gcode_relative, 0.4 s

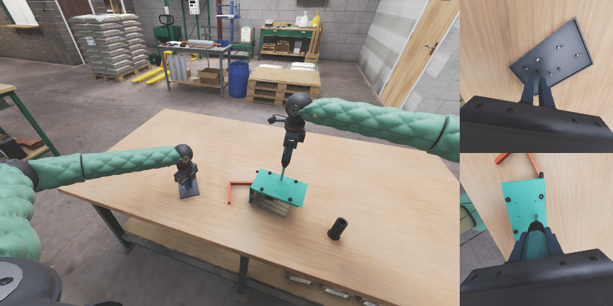R 780 -4 273, -1 0 -100, 100 -1 -1, 34. L 679 419 37, 0 0 -100, 97 -24 0, 11. Base. Camera 146 30 761, 74 24 -63, 31 -95 0

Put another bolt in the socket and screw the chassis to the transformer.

T1 G91 G1 X-0.8 Y-2.5 Z-0.6 A0.0 B0.0 C0.0 S0.0
T2 G91 G1 X-1.3 Y1.1 Z-3.8
